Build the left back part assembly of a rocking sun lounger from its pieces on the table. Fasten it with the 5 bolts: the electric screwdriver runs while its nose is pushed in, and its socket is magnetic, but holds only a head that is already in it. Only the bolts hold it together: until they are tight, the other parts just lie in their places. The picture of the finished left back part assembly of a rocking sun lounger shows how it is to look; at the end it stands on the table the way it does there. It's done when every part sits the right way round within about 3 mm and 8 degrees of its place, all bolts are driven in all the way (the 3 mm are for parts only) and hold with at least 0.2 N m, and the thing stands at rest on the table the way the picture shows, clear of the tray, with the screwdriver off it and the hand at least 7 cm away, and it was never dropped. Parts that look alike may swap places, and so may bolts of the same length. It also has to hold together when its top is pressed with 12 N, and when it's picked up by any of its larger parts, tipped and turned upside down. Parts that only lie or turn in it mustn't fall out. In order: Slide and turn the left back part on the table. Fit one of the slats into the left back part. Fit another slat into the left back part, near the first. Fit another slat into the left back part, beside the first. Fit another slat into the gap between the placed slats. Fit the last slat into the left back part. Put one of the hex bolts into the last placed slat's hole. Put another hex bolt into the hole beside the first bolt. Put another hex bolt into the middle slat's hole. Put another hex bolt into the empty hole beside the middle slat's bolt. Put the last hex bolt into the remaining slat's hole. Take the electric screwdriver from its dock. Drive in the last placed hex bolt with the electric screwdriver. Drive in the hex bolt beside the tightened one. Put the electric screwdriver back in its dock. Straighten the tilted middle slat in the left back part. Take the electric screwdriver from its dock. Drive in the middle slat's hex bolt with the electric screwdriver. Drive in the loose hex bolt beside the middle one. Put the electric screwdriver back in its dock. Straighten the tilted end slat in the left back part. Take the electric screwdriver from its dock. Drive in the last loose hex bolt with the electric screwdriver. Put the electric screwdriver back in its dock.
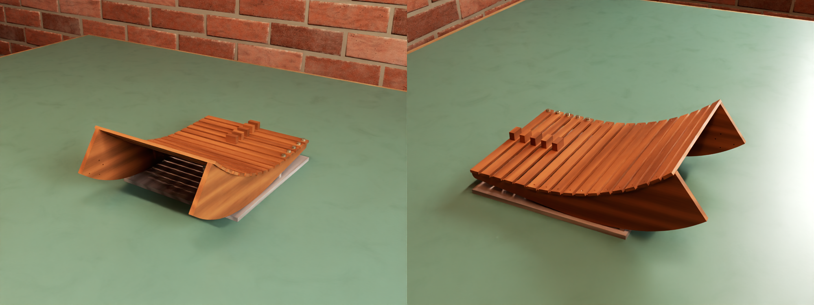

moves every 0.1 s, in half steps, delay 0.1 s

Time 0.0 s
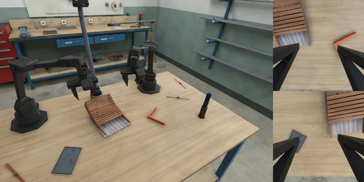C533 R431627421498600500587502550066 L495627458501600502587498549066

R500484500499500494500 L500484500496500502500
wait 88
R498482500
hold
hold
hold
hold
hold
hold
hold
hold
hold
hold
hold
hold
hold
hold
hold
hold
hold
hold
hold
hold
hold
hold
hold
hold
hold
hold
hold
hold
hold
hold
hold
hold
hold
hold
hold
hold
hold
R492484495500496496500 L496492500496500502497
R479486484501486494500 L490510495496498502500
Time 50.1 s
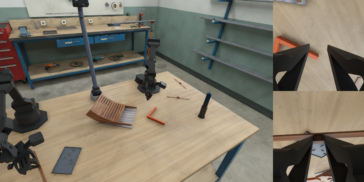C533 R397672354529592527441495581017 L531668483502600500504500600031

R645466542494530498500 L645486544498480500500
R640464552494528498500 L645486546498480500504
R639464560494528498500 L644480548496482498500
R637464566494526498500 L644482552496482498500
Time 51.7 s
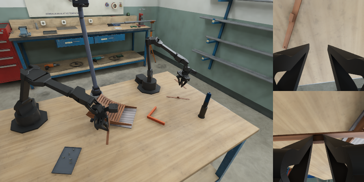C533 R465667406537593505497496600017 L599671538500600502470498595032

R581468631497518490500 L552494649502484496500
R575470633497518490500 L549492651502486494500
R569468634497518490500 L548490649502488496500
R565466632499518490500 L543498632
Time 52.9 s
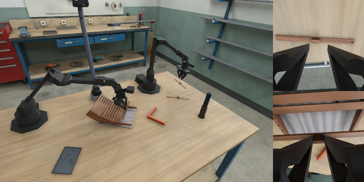C533 R486669452540592494522497597017 L609677579499600503459497591032

hold
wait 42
R506484499
R504500496500502496500
R503514492
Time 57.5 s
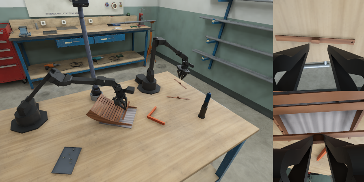C533 R486670452540592494522497597017 L609677579499600503459497591032

R501524490500504498500
R503522490
R505514490500504496500
R505504490
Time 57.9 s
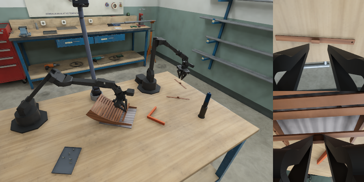C533 R486675452539592494523497597017 L609677579499600503459497591032

R505500490
R505498490
R505496490
R505494490
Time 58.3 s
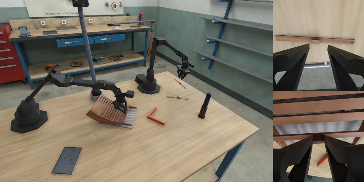C533 R486678452539592494523497597017 L609677579499600503459497591032

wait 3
R505486492500502498500
hold
hold
R505486492
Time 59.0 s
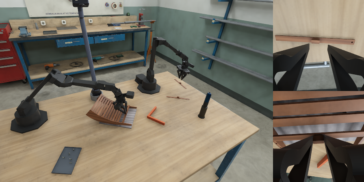C533 R485679452539592494523497597017 L609677579499600503459497591032

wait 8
R505486492500502496515
R505486492500502496513
hold
hold
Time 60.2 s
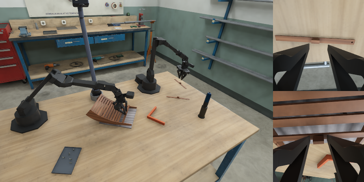C533 R485679452539592494523497597030 L609677579499600503459497591032

R507470493
R512432497501500490500
R510396499501500486500
R495380492503500486500
R468376479505500486500
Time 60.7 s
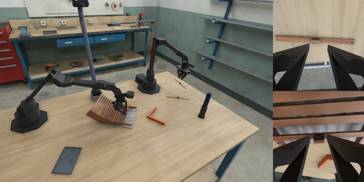C533 R485675452539592494523497597030 L609677579499600503459497591032

R429402460509502489500
R397438441511504491500
R380458426513508493500
R372466419513512493500
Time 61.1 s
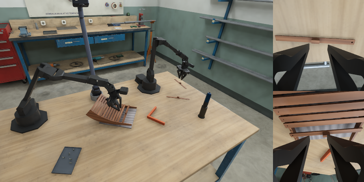C533 R471668446540592498524492597030 L609677579499600503459497591032

R370470419515516493500
R370472419515518493500
R370472421517520493500
R372474421517524493504
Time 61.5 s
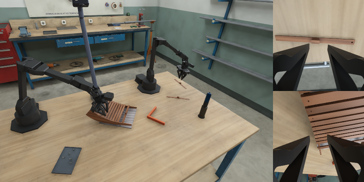C533 R451668433539592502532485593030 L609677579499600503459497591032

R374476423519526494500
R376480421520530496497
R376482421520532498500
R374484419522536498500
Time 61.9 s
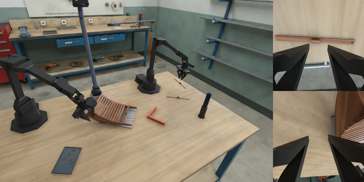C533 R431668420539592506545476586031 L609677579499600503459497591032

R372486419524540500500
R372488419526544500500
R374488419526546500500
R374488421526550502500
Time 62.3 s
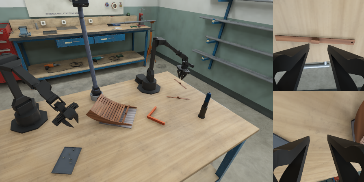C533 R413668409538592509561468572031 L609677579499600503459497591032

R374490419528552502504
R372492421530554505500
R370494425532556507500
R366494428531556509497
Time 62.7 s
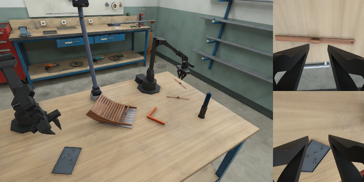C533 R394668396537592514580461546035 L609677579499600503459497591032

R363490430529554509500
R361488432527554508500
R359492438527552510500
R358494446527550510500
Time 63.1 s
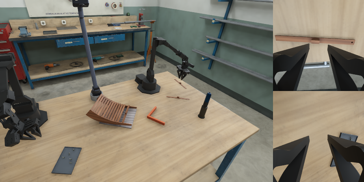C533 R372668385536591519591461514032 L609677579499600503459497591032

R357496454529548512500
R357496462527544512500
R354498466527542512500
R352500471527538514500
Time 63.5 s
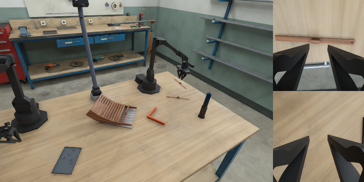C533 R347669379535590526593469481032 L609677579499600503459497591032

R349500477527536514500
R349500483525532514500
R345502485525530514500
R342504489523528516500
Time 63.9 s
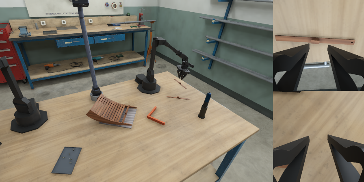C533 R324670376534588534590481461032 L609677579499600503459497591032

R342504493523526516500
R344502499521524516500
R347500505519520516500
R363502510517518513500
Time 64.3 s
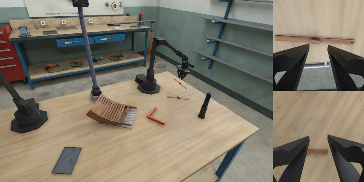C533 R304672376532586540586492449032 L609677579499600503459497591032

R401516510511514511500
R441528507507508507500
R474524502
hold
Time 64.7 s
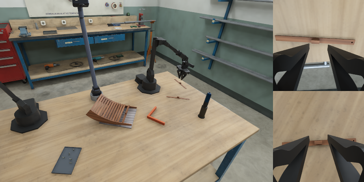C533 R289676378531584545582500443032 L609677579499600503459497591032

hold
R492496495
hold
hold
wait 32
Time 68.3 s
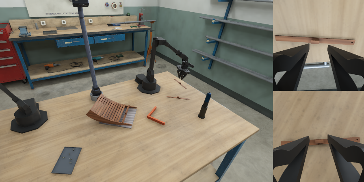C533 R289677378531584545582500443032 L609677579499600502459497591032

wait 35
R494496496
R497506494498500502500
R499516492498498500500
R501526492
R503532492
R502534494
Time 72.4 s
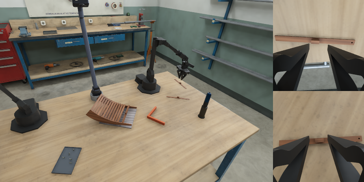C533 R289680377531584545582500443032 L609677579499600502459497591032

R504530496
hold
hold
hold
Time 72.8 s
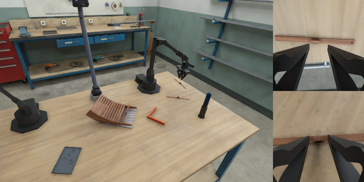C533 R289685377531584545582500443032 L609677579499600502459497591032

R502498496498498500469
hold
hold
hold
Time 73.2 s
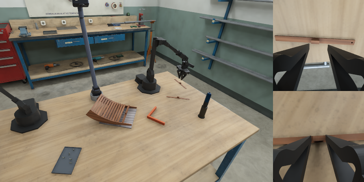C533 R289685377531584545582500443018 L609677579499600502459497591032

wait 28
R499480494496500502500
R495456490494500503500
R505432488490494501500
R521412486484484495500
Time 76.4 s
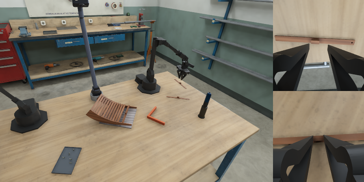C533 R289684377531583545582500443017 L609677579499600502459497591032

R552418484477468486500
R584438479468450475500
R610460481463438469500
R621474488459430464500
